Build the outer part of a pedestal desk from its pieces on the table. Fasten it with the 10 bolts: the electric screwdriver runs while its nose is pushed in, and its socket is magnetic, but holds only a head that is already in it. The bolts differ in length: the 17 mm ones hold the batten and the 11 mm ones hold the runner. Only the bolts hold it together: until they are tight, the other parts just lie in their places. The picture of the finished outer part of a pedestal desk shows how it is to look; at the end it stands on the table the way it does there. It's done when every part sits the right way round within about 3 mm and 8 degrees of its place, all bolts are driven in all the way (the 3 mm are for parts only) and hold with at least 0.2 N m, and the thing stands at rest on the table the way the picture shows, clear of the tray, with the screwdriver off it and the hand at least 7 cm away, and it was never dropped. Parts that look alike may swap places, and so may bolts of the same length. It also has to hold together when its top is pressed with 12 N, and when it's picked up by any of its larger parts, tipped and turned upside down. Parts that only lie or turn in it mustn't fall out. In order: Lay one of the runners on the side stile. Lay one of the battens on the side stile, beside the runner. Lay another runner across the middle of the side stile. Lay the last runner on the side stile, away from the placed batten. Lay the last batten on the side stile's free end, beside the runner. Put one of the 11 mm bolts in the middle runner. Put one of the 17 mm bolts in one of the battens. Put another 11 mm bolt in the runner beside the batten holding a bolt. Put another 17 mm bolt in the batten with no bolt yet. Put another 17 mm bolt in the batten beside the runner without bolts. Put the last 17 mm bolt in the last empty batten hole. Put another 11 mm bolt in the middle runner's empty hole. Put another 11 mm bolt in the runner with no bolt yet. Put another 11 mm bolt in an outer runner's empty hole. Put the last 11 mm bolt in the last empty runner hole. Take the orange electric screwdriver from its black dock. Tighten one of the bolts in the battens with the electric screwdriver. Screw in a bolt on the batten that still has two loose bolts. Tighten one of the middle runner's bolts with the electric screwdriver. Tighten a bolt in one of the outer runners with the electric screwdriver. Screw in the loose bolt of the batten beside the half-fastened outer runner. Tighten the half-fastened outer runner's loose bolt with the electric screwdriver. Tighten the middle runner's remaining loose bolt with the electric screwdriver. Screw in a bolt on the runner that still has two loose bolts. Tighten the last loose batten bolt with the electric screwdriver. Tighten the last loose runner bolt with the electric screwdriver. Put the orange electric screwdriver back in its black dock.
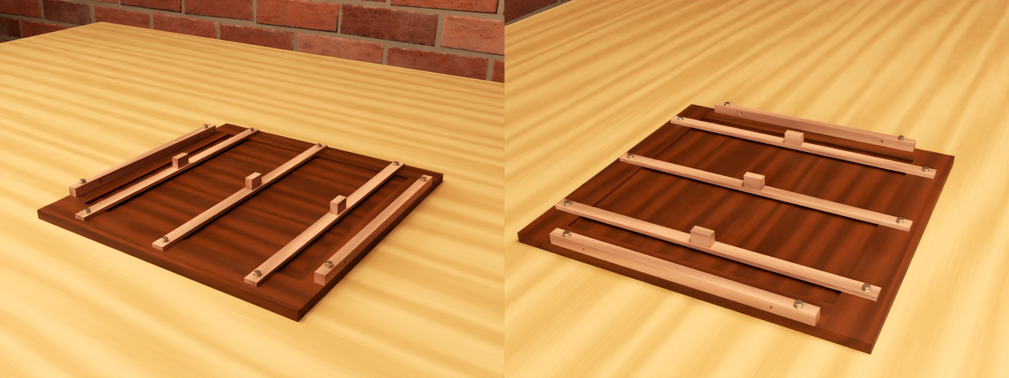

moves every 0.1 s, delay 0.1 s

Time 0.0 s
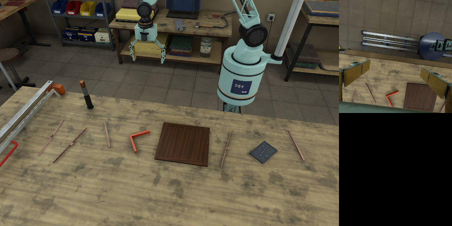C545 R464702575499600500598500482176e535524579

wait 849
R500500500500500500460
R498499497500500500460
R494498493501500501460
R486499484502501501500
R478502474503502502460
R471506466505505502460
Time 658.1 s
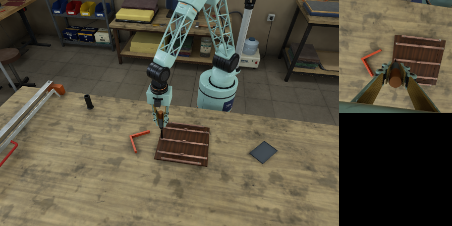C545 R487740473501600499598499480030e542572534

R500504500
R500505500
R501503500
hold
R500500500
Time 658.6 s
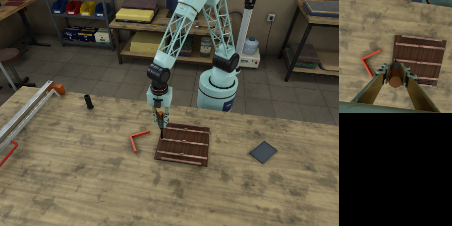C545 R487741473500600499598500480030e542572534

R500499500
R500499500
hold
hold
hold
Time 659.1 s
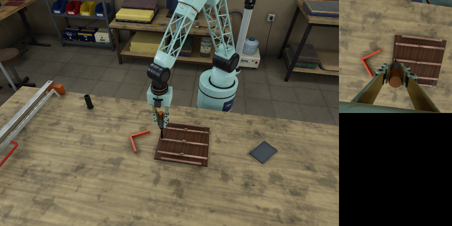C545 R487741473501600499598499480030e542572534

hold
hold
hold
hold
R500501500
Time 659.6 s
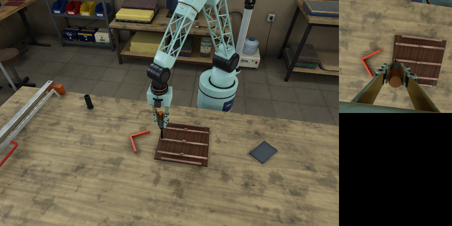C545 R487741473501600499598499480030e542572534

R500502500
R500503500
R500504500
hold
hold
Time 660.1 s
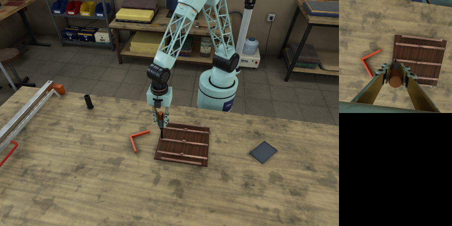C545 R487742473501600499598499480030e542572533

hold
hold
hold
hold
hold
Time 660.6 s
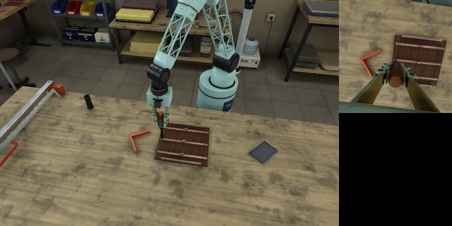C545 R487742473501600499598499480030e542572533

hold
hold
R500502500
R500500500
R500499500
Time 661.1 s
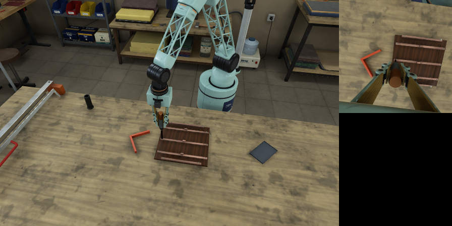C545 R487742473501600499598499480030e542572533

hold
hold
hold
hold
hold
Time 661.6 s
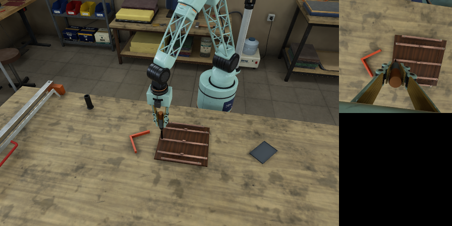C545 R487741473501600499598499480030e542572534

hold
hold
hold
hold
hold
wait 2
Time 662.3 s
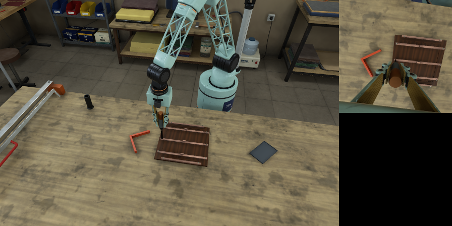C545 R487741473501600499598499480030e542572534

hold
hold
hold
hold
hold
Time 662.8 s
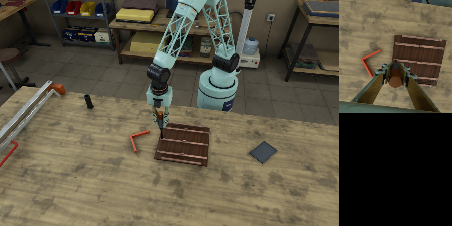C545 R487741473501600499598499480030e542572534

hold
hold
hold
hold
hold
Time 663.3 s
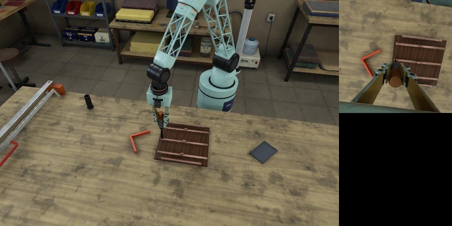C545 R487741473501600499598499480030e542572534

hold
hold
hold
hold
hold
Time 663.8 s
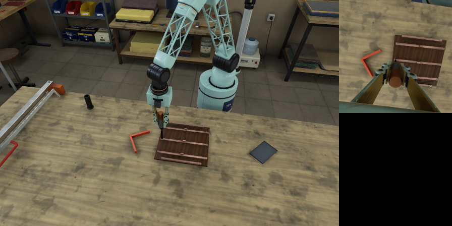C545 R487741473501600499598499480030e542572534

hold
hold
hold
hold
hold
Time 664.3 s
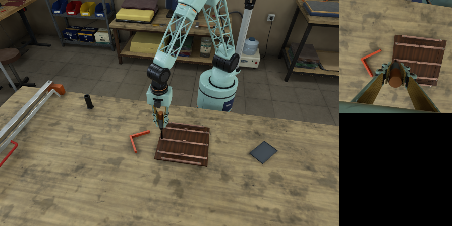C545 R487741473501600499598499480030e542572534

hold
hold
R500502500
R500504500
R500505500
R500505500
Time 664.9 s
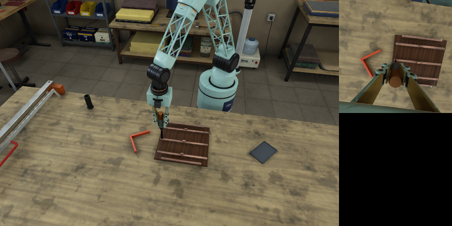C545 R487742473501600499598499480030e541572533

hold
R500504500
R500504500
hold
R500504500
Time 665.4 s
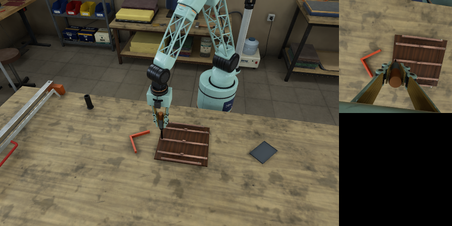C545 R487743473501600499598499480030e541572533

hold
hold
hold
R500504500
hold
